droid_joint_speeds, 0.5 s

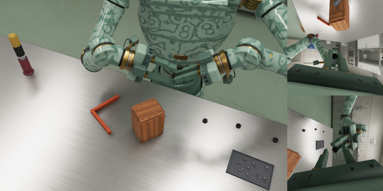R joints 47 21 -17 116 123 -98 -101, 457 -38 295, 1 95 -31, -17 31 94, 44. L joints 71 38 -53 121 105 -62 -5, 457 -8 287, 13 -89 -45, 98 6 17, 17. Torso joints 259. Base. Camera 1066 -32 933, -62 -9 -78, -14 99 0

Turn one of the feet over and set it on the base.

[0.00, -0.03, -0.02, 0.00, -0.04, 0.01, 0.00, 0.60, 0.00, 0.00, 0.00, 0.00, 0.00, 0.00, 0.00, 1.00, 0.000, 0.000, 0.000, 0.000]
